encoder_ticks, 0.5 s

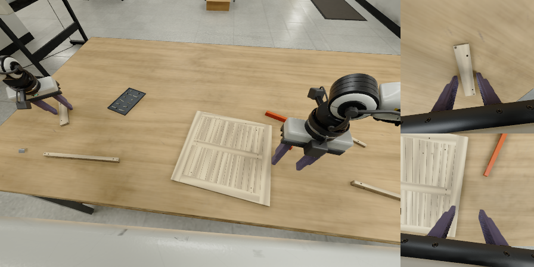R joints 100 57 -114 123 -94 74 -104, 372 -239 74, 0 0 -100, -19 -98 0, 60. L joints 85 55 -116 43 -77 49 -159, 584 619 18, 29 18 -94, -53 85 0, 47. Torso joints 329. Base. Head 4 55. Camera 142 5 527, 57 4 -82, 7 -100 0
3184,2696,752,3445,978,2893,869,60,3018,2668,727,2542,1173,2602,241,47,329,0,0,2048,2094,2673

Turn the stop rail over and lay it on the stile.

3185,2700,757,3448,982,2889,864,49,3024,2670,727,2544,1170,2607,241,0,329,0,0,2048,2092,2673
